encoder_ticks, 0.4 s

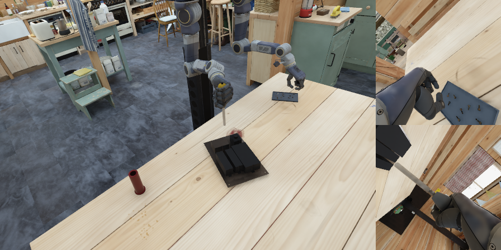R joints -21 -1 41 107 -41 -29 -52, 487 -468 1064, 25 -97 -7, 96 26 -8, 0, tips 35 65 101, 20 37 73, 6 34 71, -9 29 66, -20 30 67. L joints 6 4 -6 89 1 -56 -1, 494 192 823, 0 0 -100, -100 2 0, 3, tips 18 -34 106, 18 -60 108, 6 -43 74, -10 -40 66, -22 -39 59. Torso joints 677. Base. Camera 1006 -995 1562, -63 46 -62, 66 74 -12
1807,2042,2510,3266,1582,1720,1457,0,35,65,101,20,37,73,6,34,71,-9,29,66,-20,30,67,2115,2092,1976,3059,2060,1414,2038,3,18,-34,106,18,-60,108,6,-43,74,-10,-40,66,-22,-39,59,677,0,0,2048

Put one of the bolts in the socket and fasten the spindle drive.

1807,2042,2510,3266,1578,1720,1463,0,33,69,99,19,42,52,6,43,58,-11,43,58,-21,38,45,2025,2026,1901,3107,1802,1363,2468,3,18,-34,106,18,-60,108,6,-43,74,-10,-40,66,-21,-39,59,677,0,0,2048
